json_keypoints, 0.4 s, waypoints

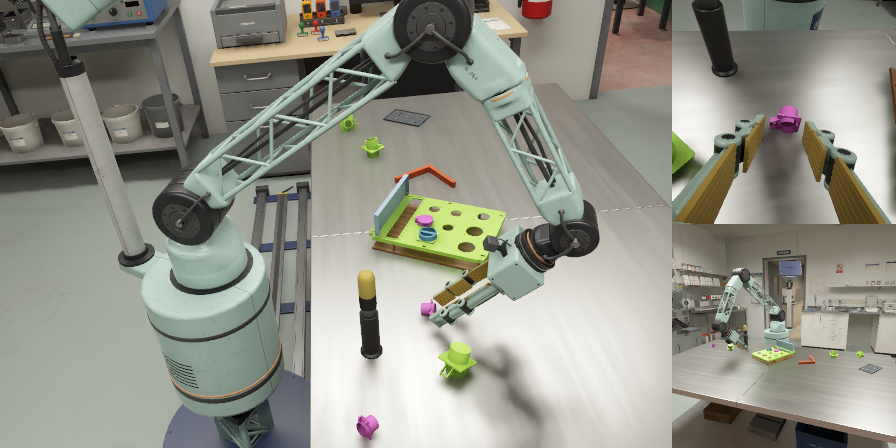R 216 -510 795, -21 67 -71, 95 31 1, 56. Base. Camera -683 -901 1708, 66 49 -57, 54 -84 -9
{"arm": {"points": [241.3, -590.3, 880.4, 180.0, -521.5, 794.7, 252.3, -498.3, 795.2]}, "base": [0.0, 0.0, 0.000]}

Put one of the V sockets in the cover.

{"arm": {"points": [240.6, -587.9, 877.2, 178.8, -520.0, 791.1, 251.1, -496.8, 791.0]}}
